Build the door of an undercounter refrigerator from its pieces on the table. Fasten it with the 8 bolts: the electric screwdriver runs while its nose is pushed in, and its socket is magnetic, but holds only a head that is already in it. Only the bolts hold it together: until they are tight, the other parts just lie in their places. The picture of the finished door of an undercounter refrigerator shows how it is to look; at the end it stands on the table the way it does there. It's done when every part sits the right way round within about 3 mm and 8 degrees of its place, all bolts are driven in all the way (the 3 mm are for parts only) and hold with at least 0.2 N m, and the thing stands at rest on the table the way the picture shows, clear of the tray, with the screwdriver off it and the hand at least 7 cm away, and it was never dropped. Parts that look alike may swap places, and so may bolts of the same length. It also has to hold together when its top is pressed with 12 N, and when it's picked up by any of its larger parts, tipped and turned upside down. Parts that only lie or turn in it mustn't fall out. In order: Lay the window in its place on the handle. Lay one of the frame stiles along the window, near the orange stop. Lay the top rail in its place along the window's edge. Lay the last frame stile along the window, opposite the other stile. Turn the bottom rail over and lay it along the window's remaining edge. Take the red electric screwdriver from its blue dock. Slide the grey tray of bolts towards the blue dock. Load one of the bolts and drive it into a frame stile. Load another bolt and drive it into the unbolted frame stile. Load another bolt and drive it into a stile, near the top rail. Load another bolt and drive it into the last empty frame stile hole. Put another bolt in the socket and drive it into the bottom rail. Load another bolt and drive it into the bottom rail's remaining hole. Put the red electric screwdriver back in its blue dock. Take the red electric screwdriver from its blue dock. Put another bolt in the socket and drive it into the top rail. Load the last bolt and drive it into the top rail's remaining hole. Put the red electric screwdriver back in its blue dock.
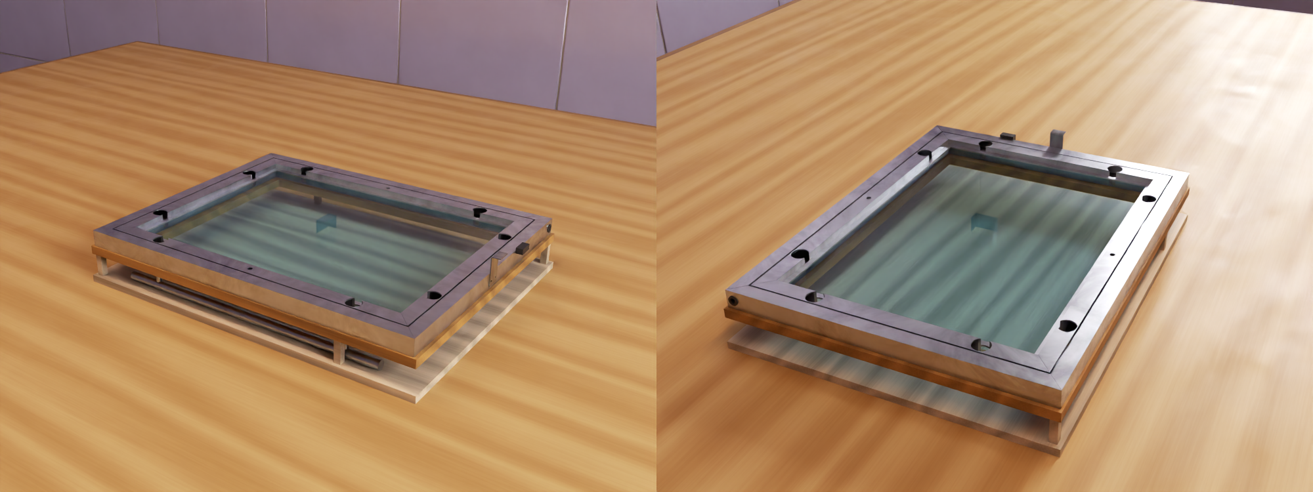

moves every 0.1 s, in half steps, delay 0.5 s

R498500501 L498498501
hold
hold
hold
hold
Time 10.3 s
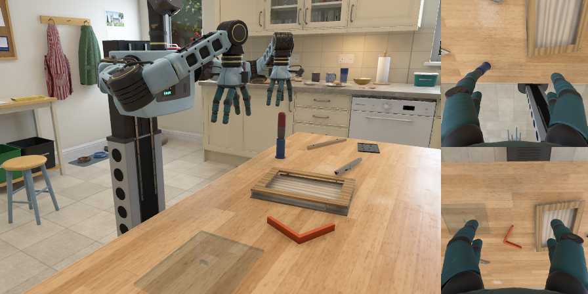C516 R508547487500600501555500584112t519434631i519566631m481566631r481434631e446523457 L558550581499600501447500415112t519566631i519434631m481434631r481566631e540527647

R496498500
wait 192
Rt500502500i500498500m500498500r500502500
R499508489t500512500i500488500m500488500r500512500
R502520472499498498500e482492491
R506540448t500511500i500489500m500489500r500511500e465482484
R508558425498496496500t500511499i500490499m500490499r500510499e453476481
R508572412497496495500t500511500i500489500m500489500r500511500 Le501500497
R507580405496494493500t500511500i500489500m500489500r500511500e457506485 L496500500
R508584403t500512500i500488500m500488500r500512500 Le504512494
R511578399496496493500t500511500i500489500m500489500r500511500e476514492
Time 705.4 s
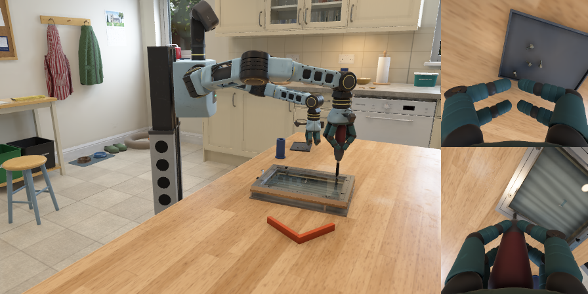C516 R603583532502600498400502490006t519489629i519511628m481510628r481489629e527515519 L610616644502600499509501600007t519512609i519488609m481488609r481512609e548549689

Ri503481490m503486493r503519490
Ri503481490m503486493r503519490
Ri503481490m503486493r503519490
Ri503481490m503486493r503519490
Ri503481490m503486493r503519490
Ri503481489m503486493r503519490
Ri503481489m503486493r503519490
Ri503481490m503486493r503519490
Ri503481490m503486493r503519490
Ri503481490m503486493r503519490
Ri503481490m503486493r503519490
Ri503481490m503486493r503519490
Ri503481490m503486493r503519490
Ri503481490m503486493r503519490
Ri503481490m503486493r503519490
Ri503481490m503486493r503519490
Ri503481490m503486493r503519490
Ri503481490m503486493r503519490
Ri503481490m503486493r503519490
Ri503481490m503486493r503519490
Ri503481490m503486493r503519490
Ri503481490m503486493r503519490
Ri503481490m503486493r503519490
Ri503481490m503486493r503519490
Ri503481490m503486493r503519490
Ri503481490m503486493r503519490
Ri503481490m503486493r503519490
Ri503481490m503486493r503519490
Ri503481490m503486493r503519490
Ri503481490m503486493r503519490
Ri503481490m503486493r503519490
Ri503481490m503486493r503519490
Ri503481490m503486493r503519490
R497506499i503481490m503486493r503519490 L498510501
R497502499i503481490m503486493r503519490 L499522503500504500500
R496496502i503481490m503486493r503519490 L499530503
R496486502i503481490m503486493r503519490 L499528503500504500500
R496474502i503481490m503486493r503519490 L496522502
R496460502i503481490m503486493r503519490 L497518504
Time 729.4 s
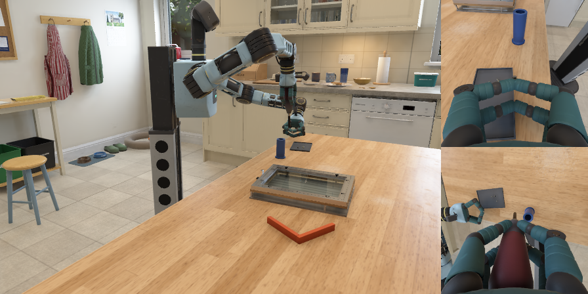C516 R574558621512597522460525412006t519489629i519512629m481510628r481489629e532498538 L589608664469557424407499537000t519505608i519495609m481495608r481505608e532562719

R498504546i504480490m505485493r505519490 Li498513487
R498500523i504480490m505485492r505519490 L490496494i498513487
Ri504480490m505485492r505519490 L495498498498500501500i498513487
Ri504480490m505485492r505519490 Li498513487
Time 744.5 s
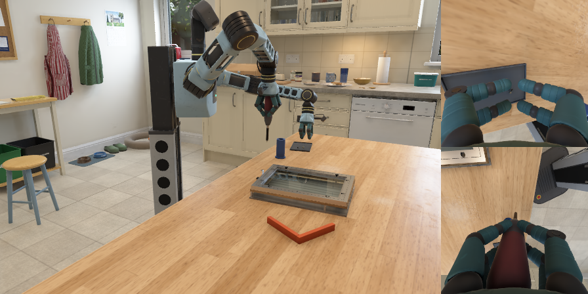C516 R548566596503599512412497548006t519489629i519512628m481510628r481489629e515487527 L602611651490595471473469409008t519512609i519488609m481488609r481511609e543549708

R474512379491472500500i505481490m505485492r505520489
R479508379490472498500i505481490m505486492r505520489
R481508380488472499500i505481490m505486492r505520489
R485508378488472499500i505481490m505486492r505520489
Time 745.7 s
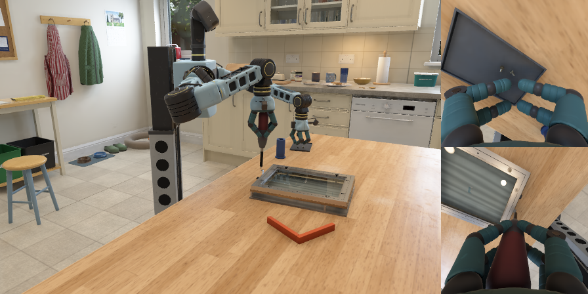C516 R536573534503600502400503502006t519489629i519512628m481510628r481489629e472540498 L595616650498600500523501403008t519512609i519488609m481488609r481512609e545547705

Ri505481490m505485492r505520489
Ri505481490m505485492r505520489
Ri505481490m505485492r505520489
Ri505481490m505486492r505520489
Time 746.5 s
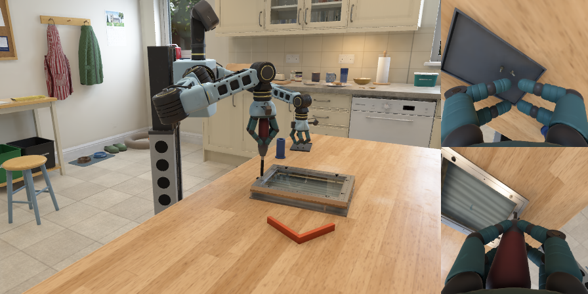C516 R535574520503600498400502490006t519489629i519512628m481510628r481489629e462541500 L595616650498600500523501403008t519512609i519488609m481488609r481512609e545547705

Ri505481490m505486493r505520489
Ri505481490m505486493r505520489
Ri505481490m505486493r505520489
Ri505481490m505486493r505520489
Ri505481490m505486493r505520489
Ri505481490m505486493r505520489
Ri505481490m505486493r505520489
Ri505481490m505486493r505520489
Ri505481490m505486493r505520489
Ri505481490m505486493r505520489
Ri505481490m505486493r505520489
Ri505481490m505486493r505520489
Ri505481490m505486493r505520489
Ri505481490m505486493r505520489
Ri505481490m505486493r505520489
Ri505481490m505486493r505520489
Ri505481490m505486493r505520489
Ri505481490m505486493r505520489
Ri505481490m505486493r505520489
Ri505481490m505486493r505520489
Ri505481490m505486493r505520489
R498498505i505481490m505486493r505520489
R500506509i505481490m505486493r505520489
R501512511i505481490m505486493r505520489
R503518510i505481490m505486493r505520489
R502516508i505481490m505486493r505520489
R498512505i505481490m505486493r505520489
R497506504i505481490m505486493r505520489
R497504504i505481490m505486493r505520489
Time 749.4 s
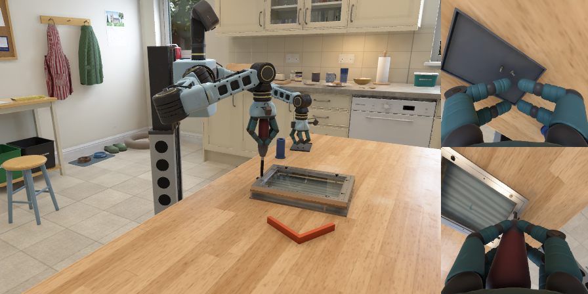C516 R535575520502600498400502490006t519489629i519512628m481510628r481489629e462541500 L595616650498600500523501403008t519512609i519488609m481488609r481512609e545547705

R499504503i505481490m505486493r505520489
R499504503i505481490m505486493r505520489
R499504503i505481490m505486493r505520489
Ri505481490m505486493r505520489
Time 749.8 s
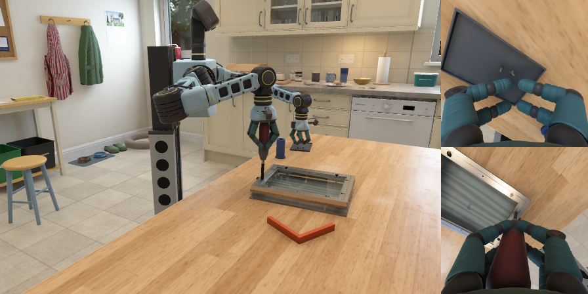C516 R536579521502600498400502490006t519489629i519512628m481510628r481489629e462541500 L595616650498600500523501403008t519512609i519488609m481488609r481512609e545547705

Ri505481490m505486493r505520489
Ri505481490m505486493r505520489
Ri505481490m505486493r505520489
Ri505481490m505486493r505520489
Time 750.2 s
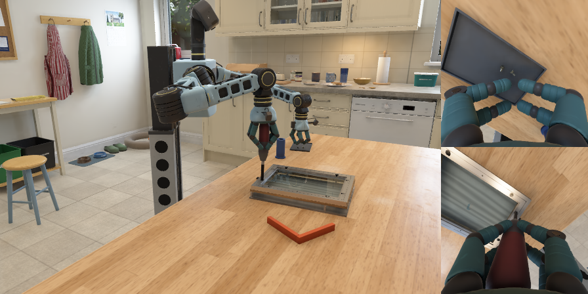C516 R536579521503600498400502490006t519489629i519512628m481510628r481489629e462541500 L595616650498600500523500403008t519512609i519488609m481488609r481512609e545547705

Ri505481490m505486493r505520489
Ri505481490m505486493r505520489
Ri505481490m505486493r505520489
R498500501i505481490m505486493r505520489
R498496501i505481490m505486493r505520489
R498492501i505481490m505486493r505520489
R498492501i505481490m505486493r505520489
R498490501i505481490m505486493r505520489
Ri505481490m505486493r505520489
R497492504i505481490m505486494r505520489
Ri505481490m505486494r505520489
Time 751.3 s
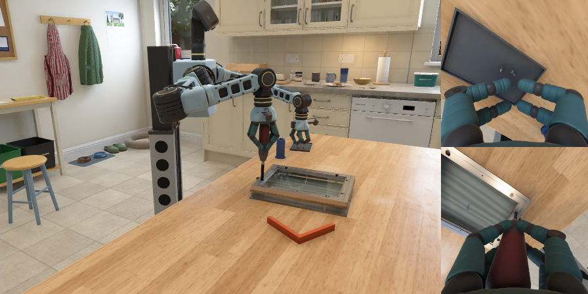C516 R536579521502600498400502490006t519489629i519512628m481510628r481489629e462541500 L595616650498600500523500403008t519512609i519488609m481488609r481512609e545547705

Ri505481490m505486493r505520489
Ri505481490m505486493r505520489
Ri505481490m505486493r505520489
Ri505481490m505486493r505520489
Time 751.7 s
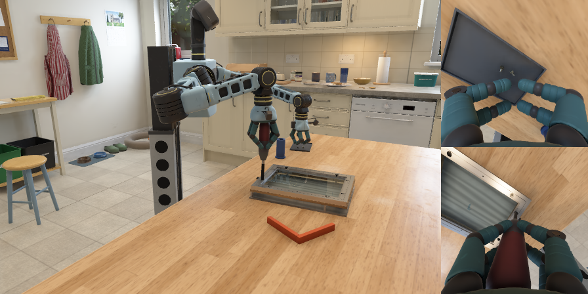C516 R536578521503600498400502490006t519489629i519512628m481510628r481489629e462540500 L595616650498600500523501403008t519512609i519488609m481488609r481512609e545547705

Ri505481490m505486493r505520489
Ri505481490m505486493r505520489
Ri505481490m505486493r505520489
Ri505481490m505486493r505520489
Ri505481490m505486493r505520489
Ri505481490m505486493r505520489
Ri505481490m505486493r505520489
Ri505481490m505486493r505520489
Ri505481490m505486493r505520489
Ri505481490m505486493r505520489
Ri505481490m505486493r505520489
Ri505481490m505486493r505520489
Ri505481490m505486493r505520489
Ri505481490m505486493r505520489
Ri505481490m505486493r505520489
Ri505481490m505486493r505520489
Ri505481490m505486493r505520489
Ri505481490m505486493r505520489
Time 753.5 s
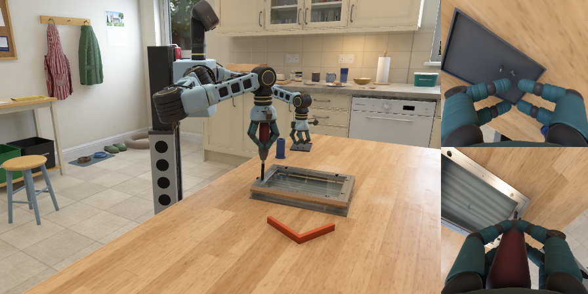C516 R536578521503600498400502490006t519489629i519512628m481510628r481489629e462540500 L595616650498600500523501403008t519512609i519488609m481488609r481512609e545547705

Ri505481490m505486493r505520489
Ri505481490m505486493r505520489
Ri505481490m505486493r505520489
Ri505481490m505486493r505520489
Ri505481490m505486493r505520489
Ri505481490m505486493r505520489
Ri505481490m505486493r505520489
Ri505481490m505486493r505520489
R496500502i505481490m505486493r505520489
R496502502i505481490m505486493r505520489
R496502502i505481490m505486493r505520489
R497502504i505481490m505486493r505520489
R497502504i505481490m505486493r505520489
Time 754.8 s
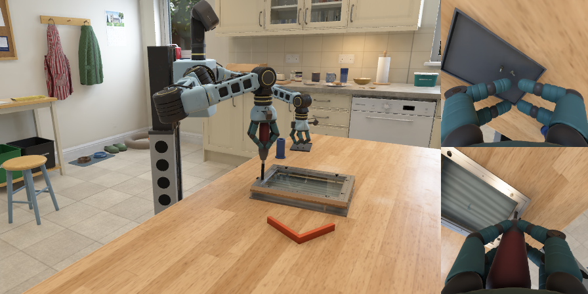C516 R536578521503600498400502490006t519489629i519512628m481510628r481489629e462540500 L595616650498600500523501403008t519512609i519488609m481488609r481512609e545547705

R499502503i505481490m505486493r505520489
R498500501i505481490m505486493r505520489
R498500501i505481490m505486493r505520489
Ri505481490m505486493r505520489
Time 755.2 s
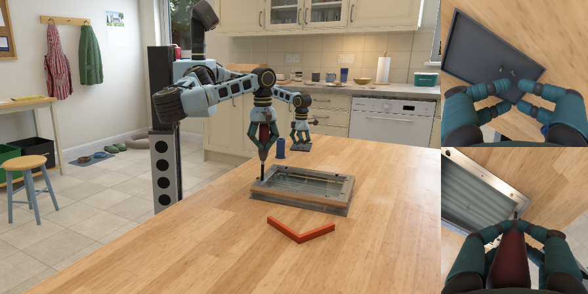C516 R535579521502600498400502490006t519489629i519512628m481510628r481489629e462541500 L595616650498600500523501403008t519512609i519488609m481488609r481512609e545547705

Ri505481490m505486493r505520489
Ri505481490m505486493r505520489
Ri505481490m505486493r505520489
Ri505481490m505486493r505520489
Ri505481490m505486493r505520489
Ri505481490m505486493r505520489
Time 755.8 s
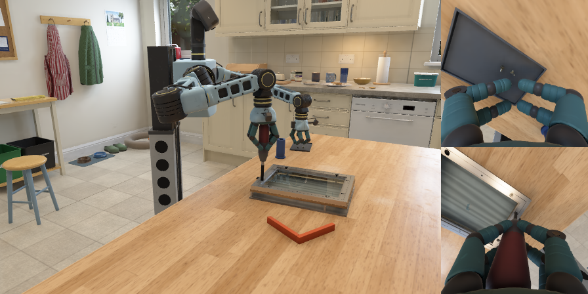C516 R535580521503600498400502490006t519489629i519512628m481510628r481489629e462540500 L595616650498600500523500403008t519512609i519488609m481488609r481512609e545547705

Ri505481490m505486493r505520489
R496504502i505481490m505486493r505520489
R496508502i505481490m505486493r505520489
R496512502i505481490m505486493r505520489
R496514502i505481490m505486493r505520489
R498516501t498510496i505481490m505486493r505520489
R499518503i505481490m505486493r505520489
R499516503i505481490m505486493r505520489
R498516501i505481490m505486493r505520489
R500498500t500511495i500482492m500485492r500519490
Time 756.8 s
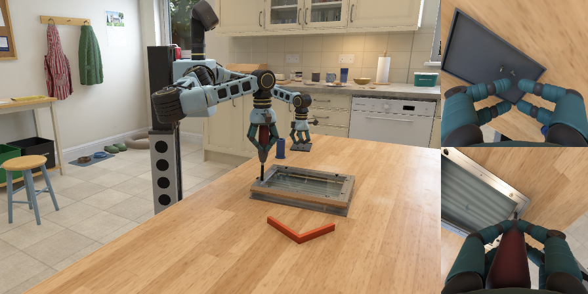C516 R535581521503600498400503490006t519489629i519512628m481510628r481489629e461541500 L595616650499600500523500403008t519512609i519488609m481488609r481512609e545547705

hold
hold
R496496502
hold
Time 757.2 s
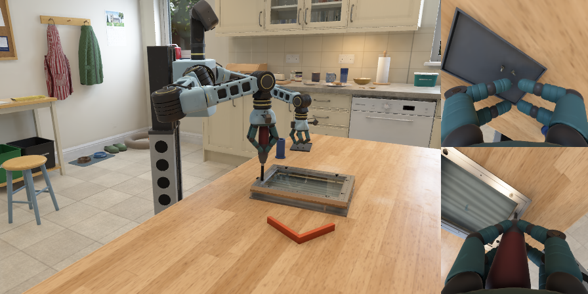C516 R535582521503600497400503490006t519489629i519511628m481510628r481489629e461540500 L595616650499600500523500403008t519512609i519488609m481488609r481512609e545547705

hold
Ri500481491
R498502501
R496506502500498500500
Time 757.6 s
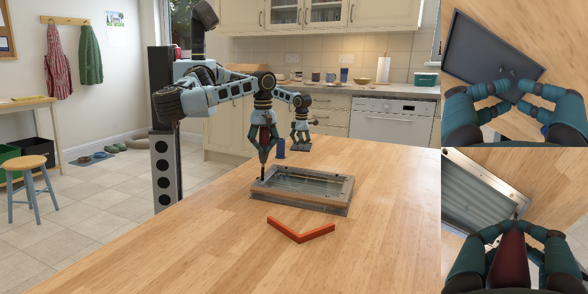C516 R536581521502600498400502490006t520490629i519512629m481509628r481489629e462540500 L595616650498600500523501403008t519512609i519488609m481488609r481512609e545547705

R496510502
R497512504
R499512503
R498512501t498509496
hold
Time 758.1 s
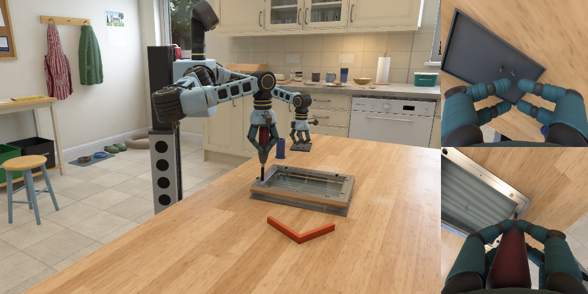C516 R535582521503600498400502490006t520490629i519512629m481509628r481489629e461540500 L595616650498600500523500403008t519512609i519488609m481488609r481512609e545547705

R498510501502500499500
hold
hold
Ri501481491m501485493r501519490
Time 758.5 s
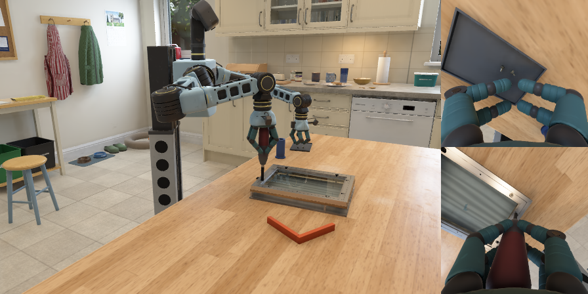C516 R535583521503600498401503490005t520490628i519512629m481509628r481489629e461540500 L595616650499600500523500403008t519512609i519488609m481488609r481512609e545547705

Ri501481491m501485493r501519490
Ri501481491m501485493r501519490
Ri501481491m501485493r501519490
Ri501481491m501485493r501519490
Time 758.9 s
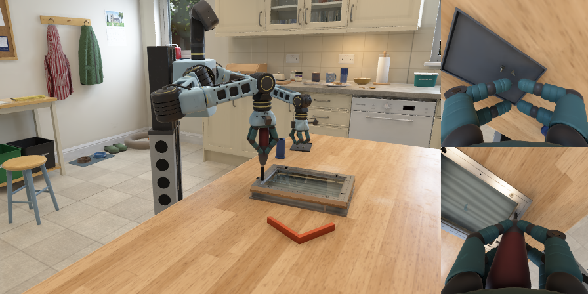C516 R535583521503600498401503490005t520490629i519512629m481509628r481489629e461540500 L595616650499600500523500403008t519512609i519488609m481488609r481512609e545547705

R499510503i501481491m501485493r501519490
Ri501481491m501485493r501519490
Ri501481491m501485493r501519490
R498510501i501481490m501485492r501519490
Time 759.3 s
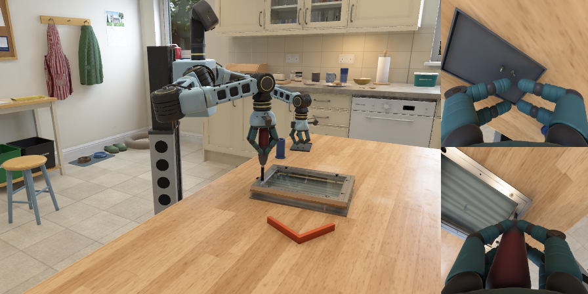C516 R535583521503600498401503490006t520490629i519512629m481509628r481489629e461540500 L595616650498600500523500403008t519512609i519488609m481488609r481512609e545547705

Ri501481490m501485492r501519490
Ri501481491m501485493r501519490
Ri501481491m501485493r501519490
R498510501i501481491m501485493r501519490
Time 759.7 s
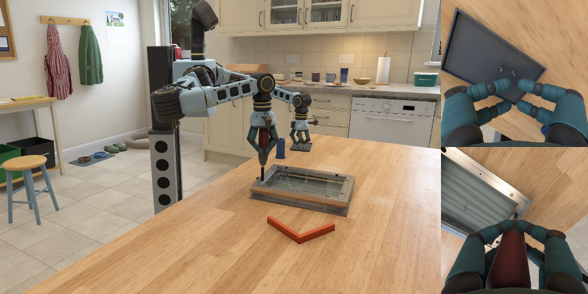C516 R535583521503600497401503490006t520490629i519512629m481509628r481489629e461540500 L595616650499600500523500403008t519512609i519488609m481488609r481512609e545547705

Ri501481491m501485493r501519490
Ri501481491m501485493r501519490
Ri501481491m501485493r501519490
R498510501i501481491m501485493r501519490
